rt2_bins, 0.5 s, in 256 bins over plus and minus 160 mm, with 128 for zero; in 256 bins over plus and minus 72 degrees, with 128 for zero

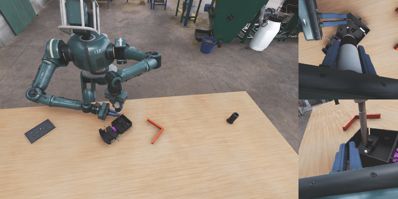R 441 164 67, 24 95 -20, 97 -25 0, 7. L 479 173 203, 0 0 -100, 47 88 0, 37. Base. Camera 1007 234 863, -64 15 -75, 15 99 6

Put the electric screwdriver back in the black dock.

0 128 128 128 128 128 128 235 126 127 115 128 128 127 252 128 128 128
